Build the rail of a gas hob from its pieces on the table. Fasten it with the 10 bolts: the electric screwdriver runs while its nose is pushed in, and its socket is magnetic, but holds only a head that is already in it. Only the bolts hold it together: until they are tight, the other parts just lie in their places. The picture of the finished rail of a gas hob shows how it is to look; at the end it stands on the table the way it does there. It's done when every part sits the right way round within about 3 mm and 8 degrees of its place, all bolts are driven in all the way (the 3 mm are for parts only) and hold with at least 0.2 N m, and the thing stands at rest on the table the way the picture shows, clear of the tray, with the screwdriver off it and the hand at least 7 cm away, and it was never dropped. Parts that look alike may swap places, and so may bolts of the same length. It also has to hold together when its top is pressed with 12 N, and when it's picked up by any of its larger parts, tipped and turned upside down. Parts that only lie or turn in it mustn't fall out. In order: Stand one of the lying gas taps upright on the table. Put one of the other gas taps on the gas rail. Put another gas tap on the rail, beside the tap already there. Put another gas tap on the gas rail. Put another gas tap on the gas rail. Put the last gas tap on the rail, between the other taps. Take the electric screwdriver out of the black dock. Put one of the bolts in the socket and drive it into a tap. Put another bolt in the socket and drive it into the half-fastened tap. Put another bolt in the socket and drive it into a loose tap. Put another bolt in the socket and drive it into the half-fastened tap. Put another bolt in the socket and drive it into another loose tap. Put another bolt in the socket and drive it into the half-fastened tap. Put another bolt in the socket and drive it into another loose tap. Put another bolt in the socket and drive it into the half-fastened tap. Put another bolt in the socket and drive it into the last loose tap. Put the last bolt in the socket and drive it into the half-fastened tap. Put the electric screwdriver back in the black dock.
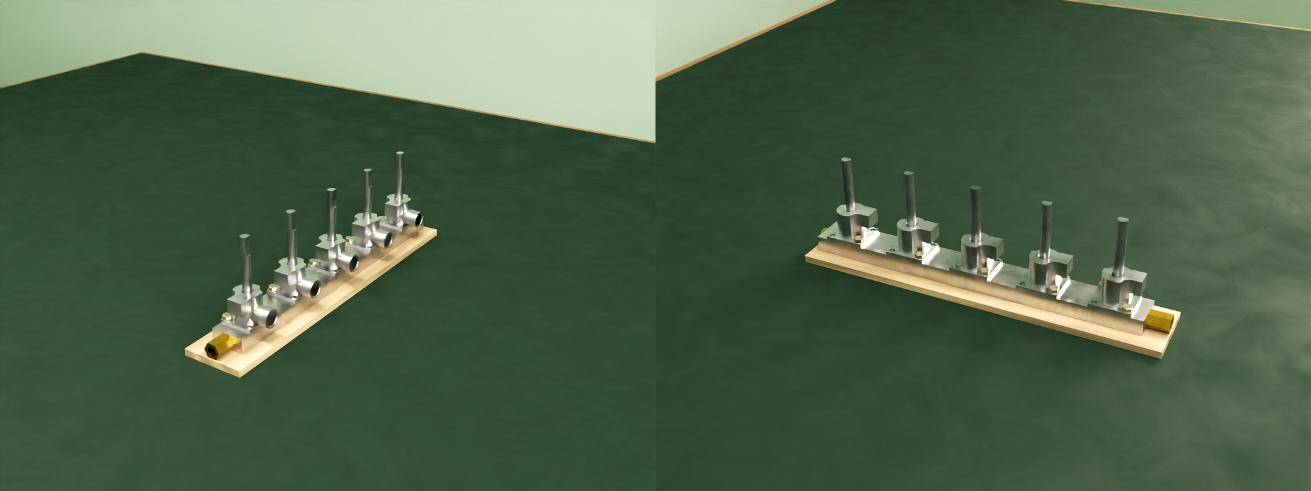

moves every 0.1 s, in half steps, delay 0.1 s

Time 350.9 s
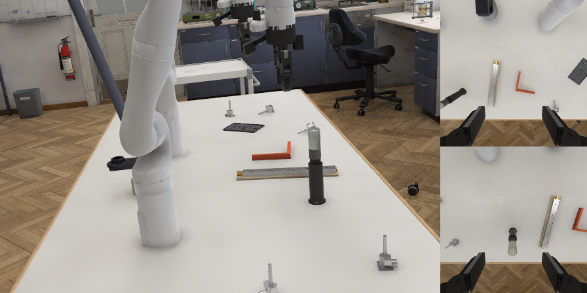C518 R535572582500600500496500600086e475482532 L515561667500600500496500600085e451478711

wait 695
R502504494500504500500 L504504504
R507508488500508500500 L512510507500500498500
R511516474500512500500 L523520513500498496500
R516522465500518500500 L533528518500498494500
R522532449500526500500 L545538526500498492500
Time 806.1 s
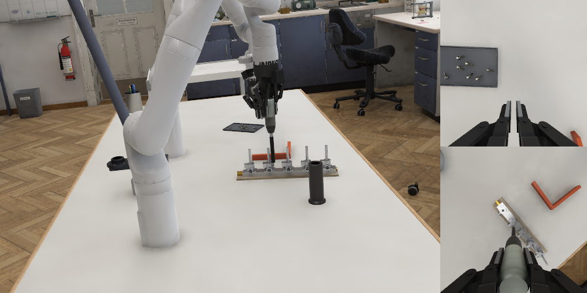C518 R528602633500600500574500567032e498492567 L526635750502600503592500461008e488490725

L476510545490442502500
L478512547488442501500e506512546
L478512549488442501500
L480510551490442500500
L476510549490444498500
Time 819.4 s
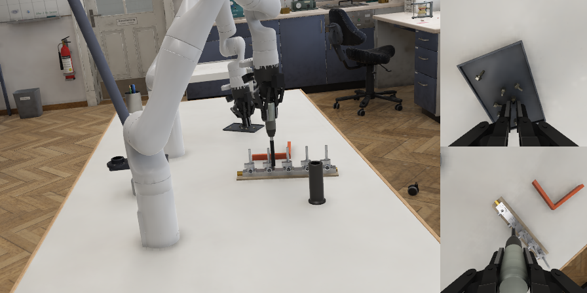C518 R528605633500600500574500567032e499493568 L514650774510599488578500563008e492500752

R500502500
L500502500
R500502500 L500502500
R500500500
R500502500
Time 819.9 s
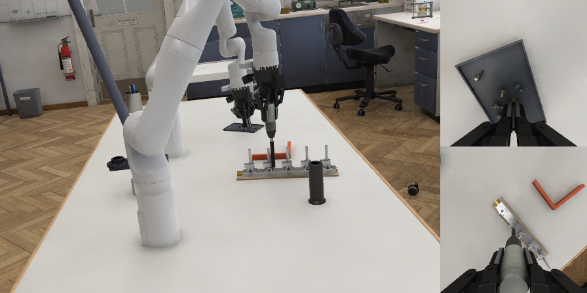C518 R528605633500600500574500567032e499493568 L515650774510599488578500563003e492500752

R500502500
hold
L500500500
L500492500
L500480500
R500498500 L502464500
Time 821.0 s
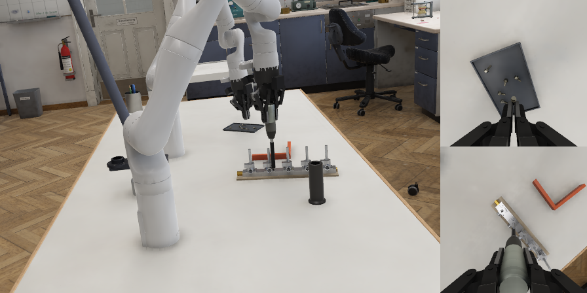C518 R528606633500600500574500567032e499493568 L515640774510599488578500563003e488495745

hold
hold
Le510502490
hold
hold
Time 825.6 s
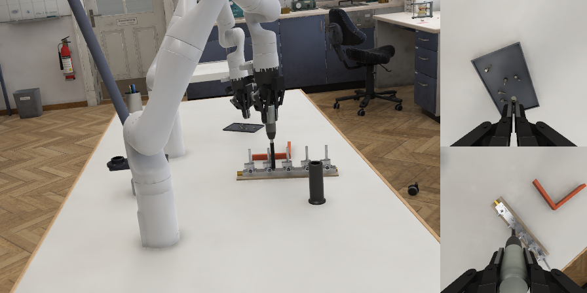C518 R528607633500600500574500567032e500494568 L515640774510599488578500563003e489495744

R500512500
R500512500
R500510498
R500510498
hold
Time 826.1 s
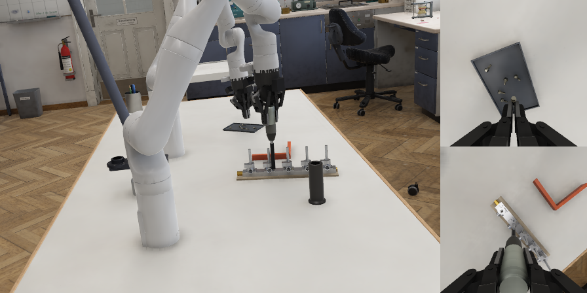C518 R528608634500600500574500567032e500494568 L515640774510599488578500563003e489495744

R500510500
R500512500
hold
hold
hold
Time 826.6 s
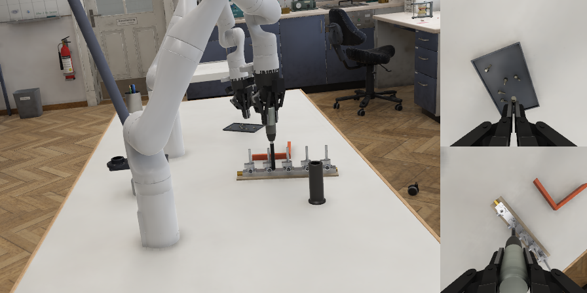C518 R528608634500600499574500567032e500494569 L515640774510599488578500563003e489495744

R500512498
hold
hold
hold
hold
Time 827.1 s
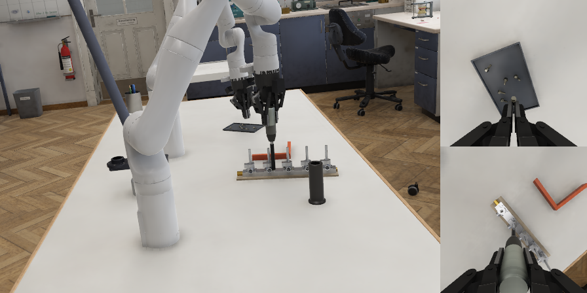C518 R528608634500600500574500567032e500494569 L515640774510599488578500563003e489495744

R500512500
hold
hold
hold
R500512498
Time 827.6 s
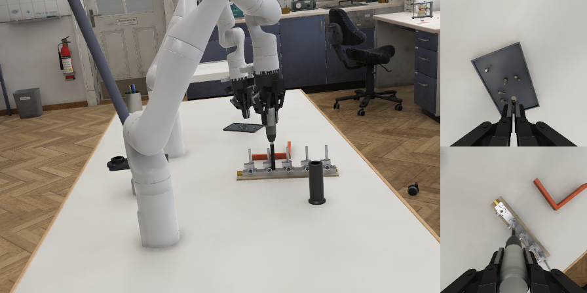C518 R528609634500600499574500567032e500494569 L515640774510599488578500563003e489495744

hold
hold
hold
R500512500
hold
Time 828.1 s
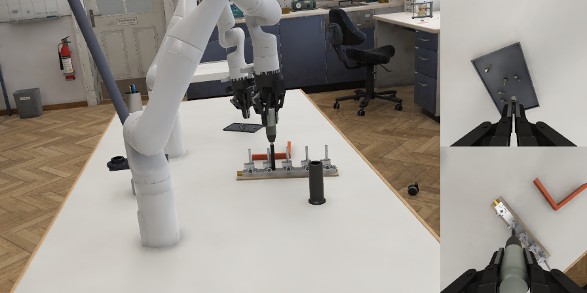C518 R528609634500600500574500567032e500494569 L515640774510599488578500563003e489495744

R500512498
R500512498
hold
hold
hold
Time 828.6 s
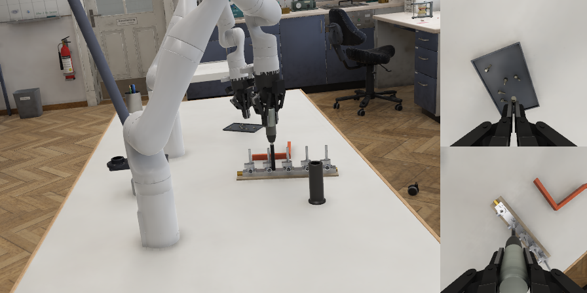C518 R528609634500600500574500567032e500494569 L515640774510599488578500563003e489495744

hold
R500514500
hold
hold
R500512498
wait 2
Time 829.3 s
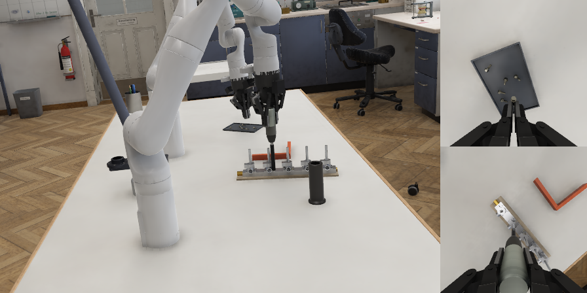C518 R528609634500600500574500567032e500494569 L515640774510599488578500563003e489495744

hold
hold
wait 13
R500506498
R500488498
R500476498
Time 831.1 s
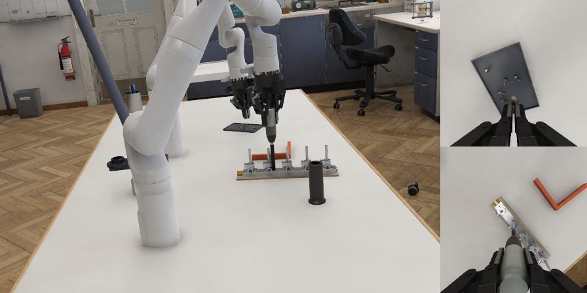C518 R528608634500600500574500567032e500494568 L515640774510599488578500563003e489495744

R500482500
R500488502
hold
hold
hold
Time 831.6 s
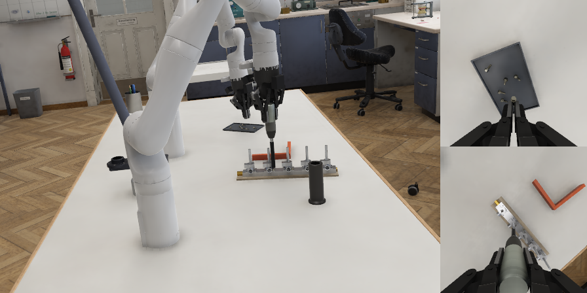C518 R528606633500600500574500567032e499493568 L515640774510599488578500563003e489495744

hold
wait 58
L502498496502506500500
L508498490502512500500
L517498483504520502500
L523500479506528504500
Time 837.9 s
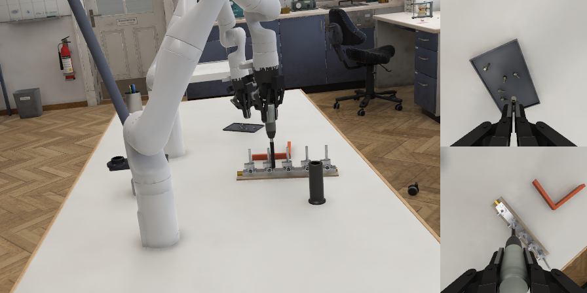C518 R528606633500600500574500567032e499493568 L516640772509599488583499556003e490495742

L529498473508538504500
L535496470510546504500
L542492466512554505500
L546490464512558503500
L544492460512558503500
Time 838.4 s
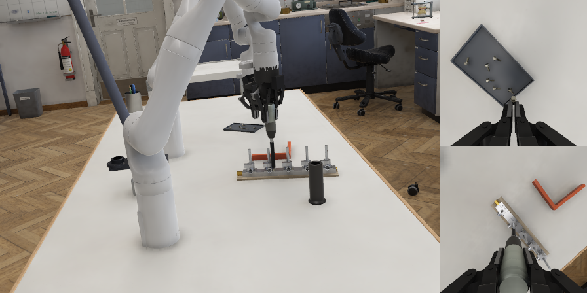C518 R528606633500600500574500567032e499493568 L526639764502600495599499516003e494495733

L542494460512558501500
L542494458512558499500
L542492460512558497500
L540492458512558497500
L538492458512558495500
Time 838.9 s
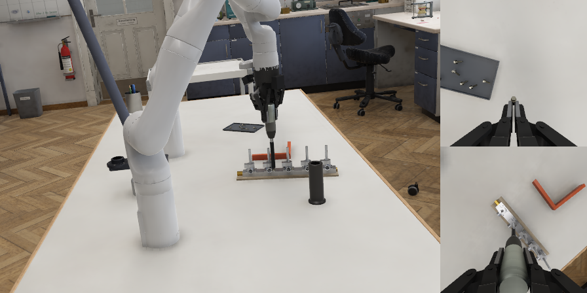C518 R528606633500600500574500567032e499493568 L537637753503600505593499463003e495494723

L536494458510558494500
L536494458508558492500
L532494457508558490500
L530494455508558490500
L528494455506558490500
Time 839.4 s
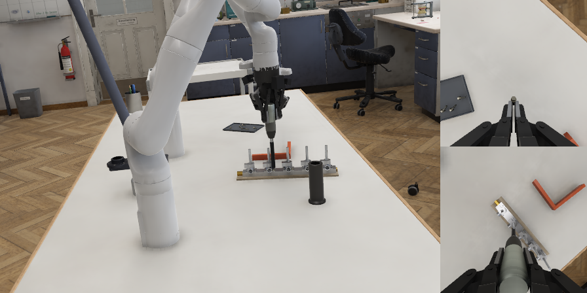C518 R528606633500600500574500567032e499493568 L547635740515598510556500417003e493492719

L528494453504558490500
L526492451505556488500
R500496500 L527492447503556486500
R500492500 L523494445501558486500
R500486500 L521494445499558488500
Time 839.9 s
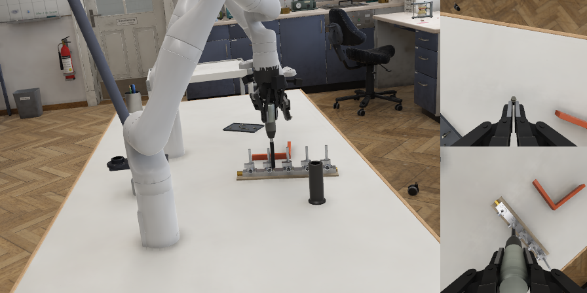C518 R528605633500600500574500567032e499493568 L553634728528596503511500401003e489490723

R500476500 L517496443499558488500
R500464500 L517496445497558488500
R500450498 L513494445495558488500
R502438498 L511492444494558490500
R504430502502500500500 L509492442492558490500
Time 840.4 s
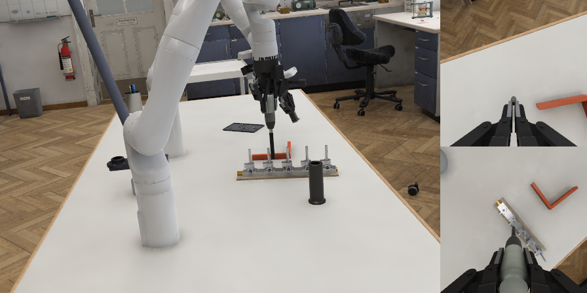C518 R528595633501600500574499567032e495491565 L557632713535593485459501409003e487493739

R510430504504500500500 L509492440490558490500
R522440509510502500500 L507492440490560492500
R533454516516502501500 L505492440488560493500
R547470522524502499500 L505494440488558493500
R559484531530502497500 L503498442486558495500
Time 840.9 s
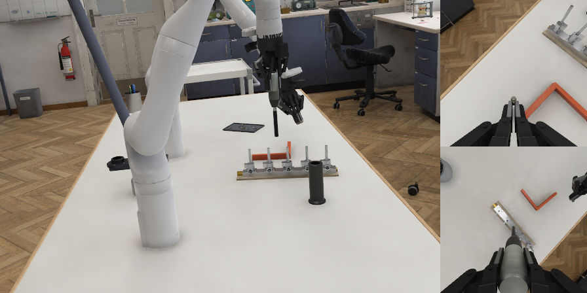C518 R535581637501599512575491566032e494489560 L559629697527588461417501444003e490505762

R569500533536502498500 L503498440486558497500
R570512535540500498500 L503496444488556497500
R567518533538500496500 L503494444488554497500
R559518533532500496500 L500496448488548499500
R547520530524498495500 L500498460492540502500
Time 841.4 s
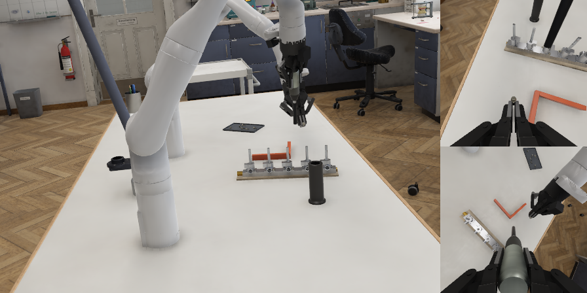C518 R552583646503591542574470560032e503493551 L559628683506582443401501490003e502526775

R535520526518498497500 L501500470494530502500
R519522521512500499500 L501498480496520502500
R509520514508500498500 L499500488496512502500
R502514510 L498500494498506500500
R502508506
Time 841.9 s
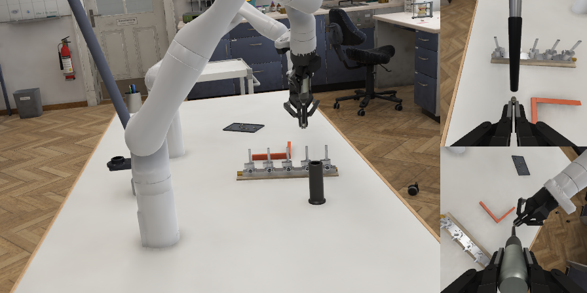C518 R557589651504586551573462557032e509497549 L559627678495580440400500508003e509534775

L502498500
hold
hold
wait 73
R500500502
R500502504
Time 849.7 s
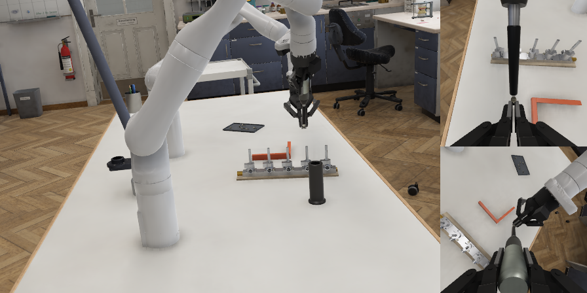C518 R557589651505586551573462557032e509497550 L559627678495580440400500507003e509534775

R500504506
R502504506
R500504506
R500504504
R500504502
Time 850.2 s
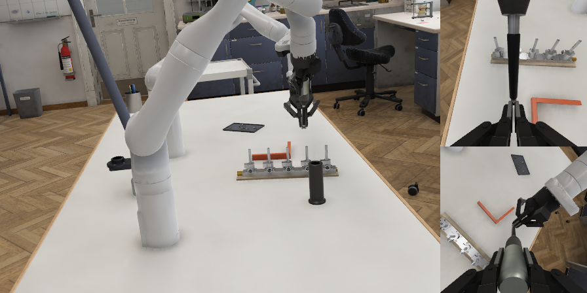C518 R557591653504586551573462557032e510498551 L559627678495580440400500507003e509534775

R500502502
R498500502
R496500500
R498502498
R502502496
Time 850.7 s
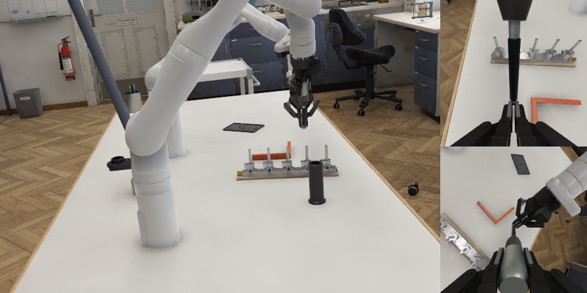C518 R557591653505586551573462557032e510498551 L559627678495580441400500508003e509534775

R506502498
R504500504
R500498506
R496498506
R496500502
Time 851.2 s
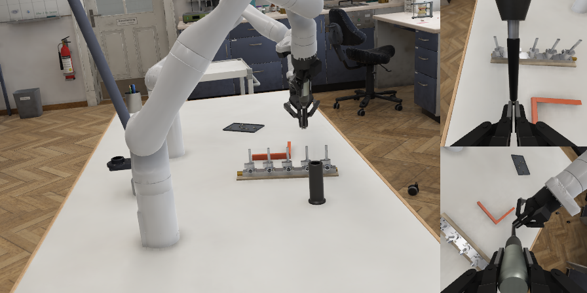C518 R557591653504586551573463557032e510498551 L559627678495580441400500507003e509534775

R500502500
R502502498
hold
R500502500
hold
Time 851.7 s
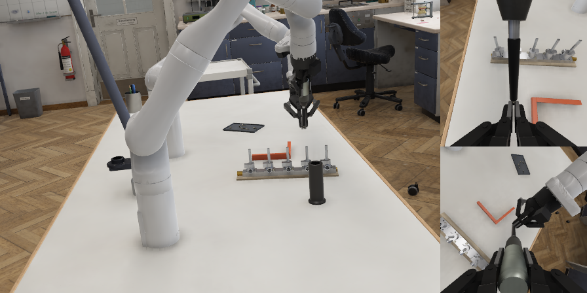C518 R557591653504586551573462557032e511498551 L559628678495580441400500507003e509534774

hold
Re508506496
hold
hold
hold
hold
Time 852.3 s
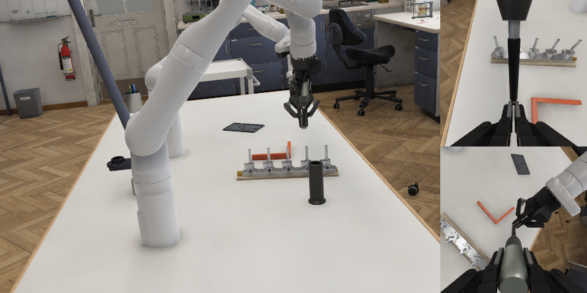C518 R557591653504586551573462557032e512499550 L559628678495580441400500507003e509534774

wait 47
R500502502
R500504504
R500506504
R500510506
R500512506
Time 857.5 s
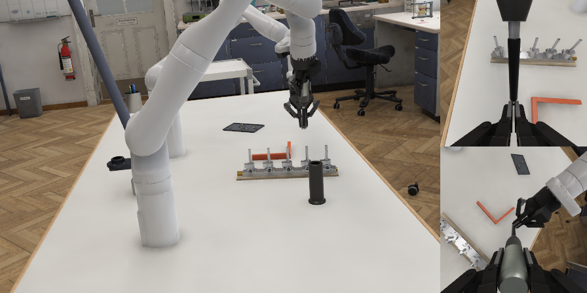C518 R557592653505586551573462557032e512499550 L559628678495581441400500507003e509534774

hold
R498508504
hold
hold
R498500500
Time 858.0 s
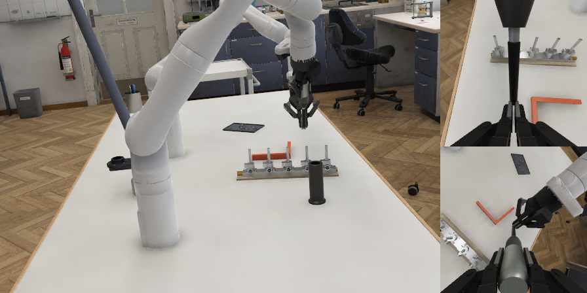C518 R557593654505586551573462557032e512499551 L559628678495581441400500508003e509534774

R498496498
R498496498
hold
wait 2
L500498500
hold
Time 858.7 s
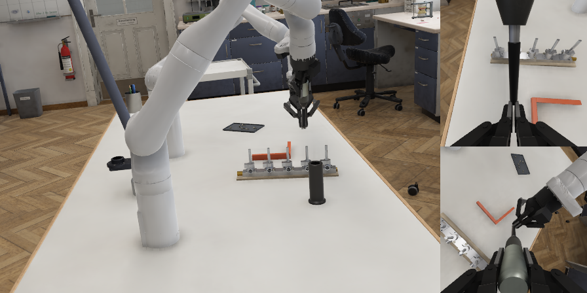C518 R557592653505586551573462557032e511499550 L559627678495580441400500508002e509534774

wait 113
L500498500500500500514
L500500500500500500508
hold
hold
hold
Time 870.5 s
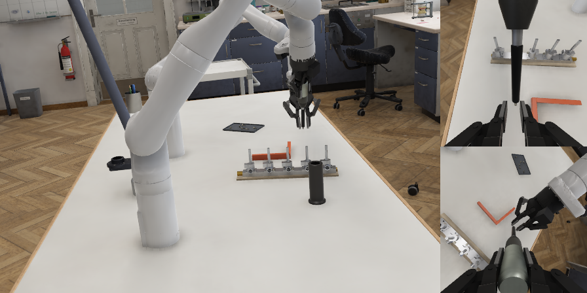C518 R557593653505586551573463557032e512499551 L559627678495580441400500508013e509534774

hold
hold
L500500500
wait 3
R500496498 L502498502
R500494496 L502494506
R496486494 L499488514
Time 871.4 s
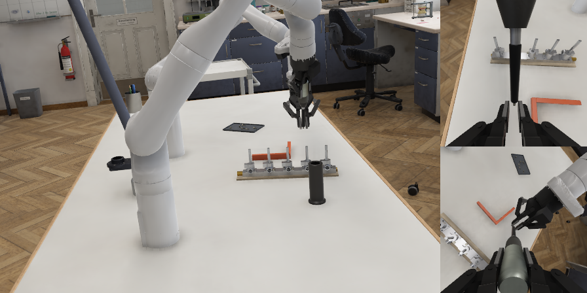C518 R557592653504586551573462557032e511499550 L560627678495580441400500508014e509534775

R492480490498500502500 L497484522
R483476485492500502500 L489484531504500500500
R471474479488502501500 L480486541508500500500
R453472478480502503500 L471492553512500501500
R441472475474502503500 L467496563514500499495
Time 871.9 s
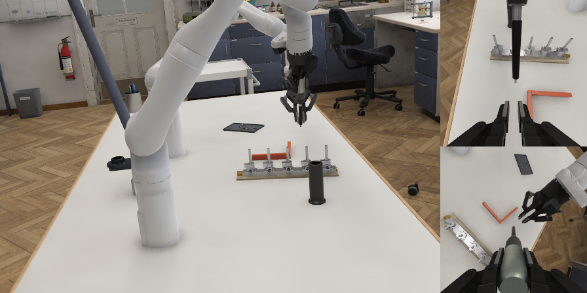C518 R552587649504589545574467559032e504494551 L556623686496583444400500507014e502528777

R427476477466500502500 L459504570518500499500e449464512
R417480476462500504500 L456512578520498499500
R415490480462500504500 L450516584522498499500
R423502480464500502500 L446514588524500499500
R435516483470498501500 L444512585524500499500
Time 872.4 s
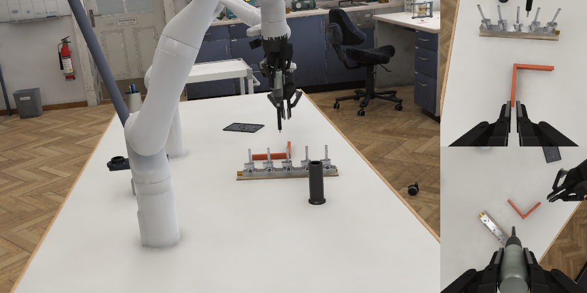C518 R532582643501599516575489565032e494490563 L545626706497591459400500506008e487517779

R451528486476496501500 L444514585524500499500
R469544489484498501500 L446516586522498499500
R484554495492500502500 L446518582522498499500
R492554500 L446518582524500499500
R496548502 L446518584524500499500
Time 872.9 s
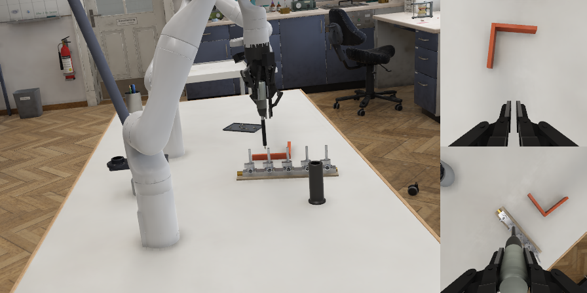C518 R523593640501600500574500567032e495492570 L530630728499598478400500505008e473506776

R496536502 L446518588524498499500
R496526500 L444518583524498499500
R498516498 L444518583524500499500e463474480
R498510498 L446518584524500499500
R500504500 L448516584522498499500
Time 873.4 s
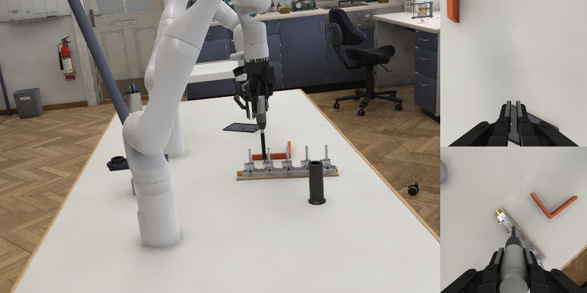C518 R522601640500600500574500567032e497493571 L515635751499600499400499504008e463499771

L448514582524498499500
L446514578522498499500
L451514568522500499500
L457514560518500499500
L468510549516500499500
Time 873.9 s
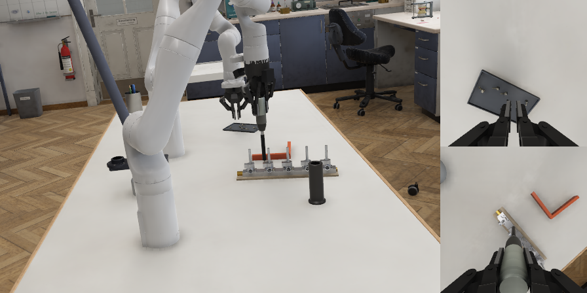C518 R522601640500600500574500567032e497493571 L502639771500598519400499503008e459495765

L474506537512500499500
L483502523
L491500514504500500500
hold
hold
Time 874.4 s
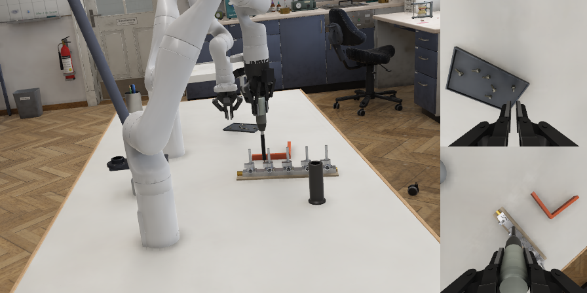C518 R522601640500600500574500567032e497493571 L497641778501597526400500503008e459494764

hold
hold
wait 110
R502500498 L500504502
R504502496 L498512504
R504506496 L500524504
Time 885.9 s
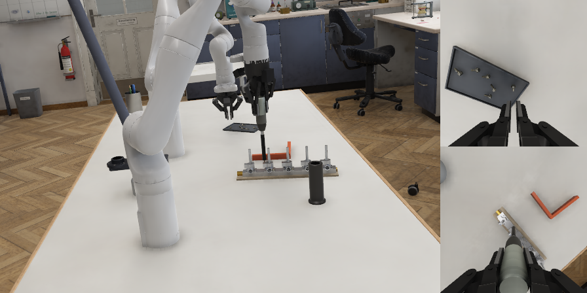C518 R522601640500600500574500567032e497493571 L497641778500597526400499503008e460495765

R502508498 L500534502500502498500
R500508500 L502536500
R500506500 L502530498500502500500
R500506500 L502518500502502500500
R500506502 L500512500
